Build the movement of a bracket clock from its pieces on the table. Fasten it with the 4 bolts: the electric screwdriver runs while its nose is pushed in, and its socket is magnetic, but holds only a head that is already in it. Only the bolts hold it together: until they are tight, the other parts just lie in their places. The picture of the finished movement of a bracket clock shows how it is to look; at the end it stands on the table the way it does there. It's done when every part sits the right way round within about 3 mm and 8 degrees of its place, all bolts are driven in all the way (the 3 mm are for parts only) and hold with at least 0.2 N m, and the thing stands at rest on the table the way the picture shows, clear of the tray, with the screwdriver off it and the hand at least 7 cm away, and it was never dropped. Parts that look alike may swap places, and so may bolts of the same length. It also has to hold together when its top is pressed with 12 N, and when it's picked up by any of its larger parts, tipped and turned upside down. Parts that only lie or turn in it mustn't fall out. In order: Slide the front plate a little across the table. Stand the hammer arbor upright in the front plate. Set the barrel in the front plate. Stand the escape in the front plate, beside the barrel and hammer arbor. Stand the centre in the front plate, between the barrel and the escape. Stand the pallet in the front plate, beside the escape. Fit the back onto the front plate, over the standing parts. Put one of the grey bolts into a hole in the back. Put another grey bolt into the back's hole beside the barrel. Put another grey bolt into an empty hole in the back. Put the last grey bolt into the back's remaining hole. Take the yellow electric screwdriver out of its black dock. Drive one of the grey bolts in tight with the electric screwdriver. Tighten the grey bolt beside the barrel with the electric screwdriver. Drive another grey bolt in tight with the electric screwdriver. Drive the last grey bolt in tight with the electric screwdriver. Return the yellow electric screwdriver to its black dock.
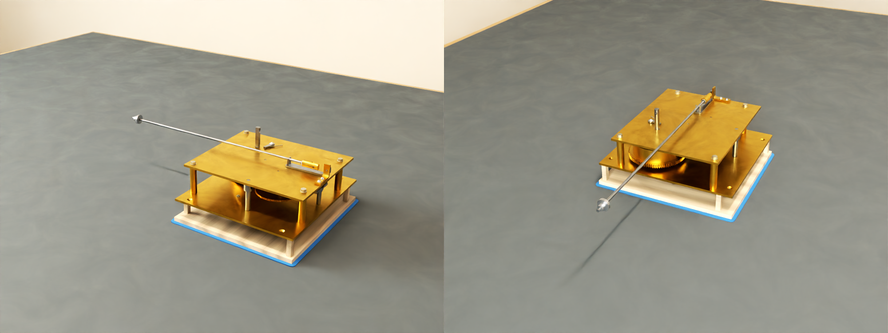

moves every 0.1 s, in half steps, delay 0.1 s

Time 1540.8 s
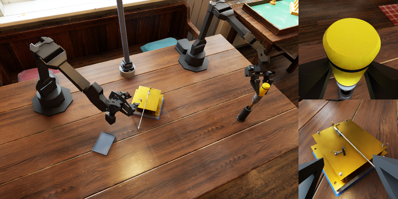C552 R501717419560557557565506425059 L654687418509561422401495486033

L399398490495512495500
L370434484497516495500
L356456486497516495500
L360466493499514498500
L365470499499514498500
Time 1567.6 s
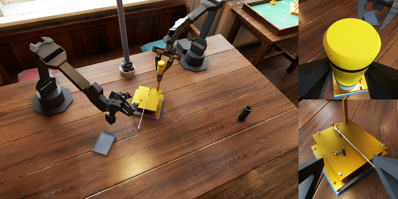C552 R501717419560557557566506425059 L528691449467565431408494538033

hold
hold
hold
hold
hold
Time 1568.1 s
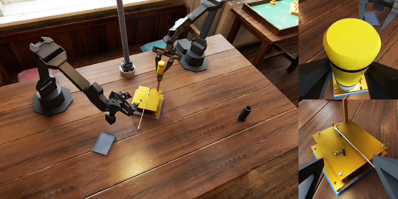C552 R501717419560557557566506425059 L529691449467565431408493538033

hold
hold
hold
hold
hold
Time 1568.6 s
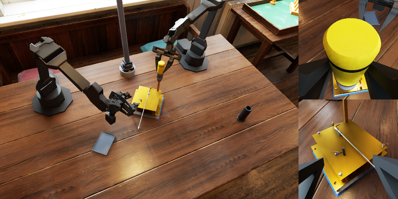C552 R501717419560557557566506425059 L529691449467565431408493538033

hold
hold
hold
hold
hold
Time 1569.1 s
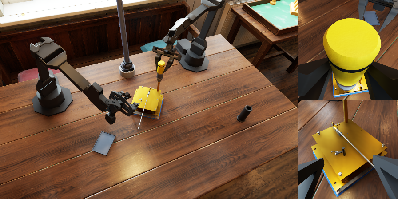C552 R501717419560557557566506425059 L529691449467565431408493538033

hold
hold
hold
hold
hold
hold
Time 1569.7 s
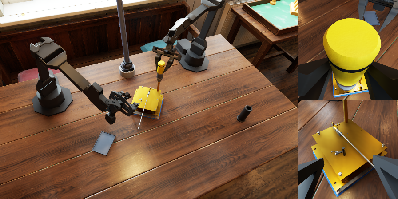C552 R501717419560557557566506425059 L529691449467565431408493538033

hold
hold
hold
hold
hold
